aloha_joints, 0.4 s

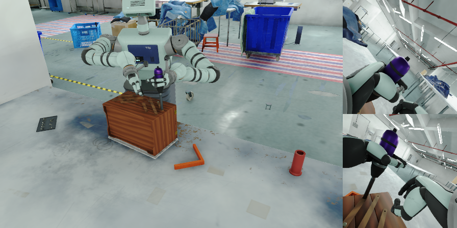R joints 102 24 -67 67 64 -59 89, 682 118 266, 24 40 -88, 94 13 32, 4, tips 15 27 90, 15 52 92, 5 36 62. L joints 60 51 -30 96 25 -31 145, 702 153 343, 51 -86 5, -86 -51 -2, 0, tips 10 -33 99, 16 -30 100, 5 -36 69. Torso joints 180. Base. Camera 1683 390 750, -86 -13 -49, -13 99 -4
[1.049, 0.892, -0.518, 1.669, 0.440, -0.533, 2.538, 0.00, 0.010, -0.033, 0.099, 0.016, -0.030, 0.100, 0.005, -0.036, 0.069, 1.782, 0.415, -1.175, 1.162, 1.113, -1.030, 1.552, 0.05, 0.015, 0.027, 0.090, 0.015, 0.052, 0.092, 0.005, 0.036, 0.062, 0.180, 0.000, 0.000, 0.000]

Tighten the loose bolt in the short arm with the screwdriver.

[1.038, 0.882, -0.509, 1.666, 0.427, -0.524, 2.541, 0.00, 0.026, -0.054, 0.088, 0.022, -0.008, 0.082, 0.005, -0.036, 0.062, 1.783, 0.413, -1.174, 1.158, 1.115, -1.029, 1.549, 0.05, 0.015, 0.028, 0.090, 0.015, 0.051, 0.092, 0.005, 0.036, 0.062, 0.180, 0.000, 0.000, 0.000]
